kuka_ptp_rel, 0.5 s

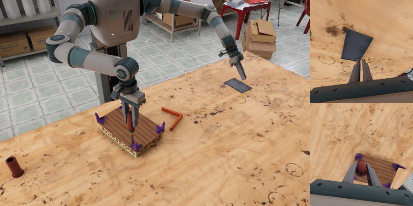R joints 92 33 -91 65 -88 91 -78, 752 -295 973, -1 1 -100, -94 -34 0, 35. L joints 43 72 -58 98 -135 61 -116, 634 599 820, 48 26 -84, -48 88 -1, 9. Torso joints 704. Base. Camera 1458 -644 1684, -66 44 -62, 55 83 0

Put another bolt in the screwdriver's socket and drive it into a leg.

R: PTP_REL {A1 -0.38, A2 0.10, A3 -0.06, A4 0.20, A5 -0.17, A6 -0.38, A7 0.09}
R: GRIP(0.0)
L: GRIP(9.3)
